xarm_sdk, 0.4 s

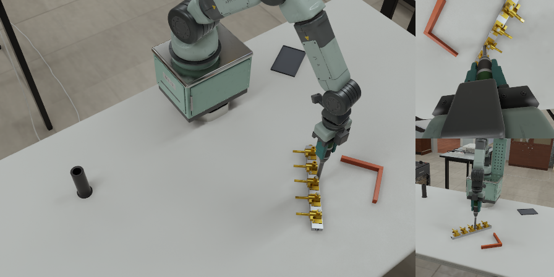R 484 91 172, 1 1 -100, 0 -100 -1, 31. Camera 962 -648 1276, -50 35 -79, 57 82 0
arm.set_servo_cartesian([483.8, 90.5, 172.3, -179.6, -0.7, 0.0])
arm.set_gripper_position(285)

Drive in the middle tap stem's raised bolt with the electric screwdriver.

arm.set_servo_cartesian([482.9, 90.2, 169.6, -180.0, 0.1, 0.0])
arm.set_gripper_position(199)
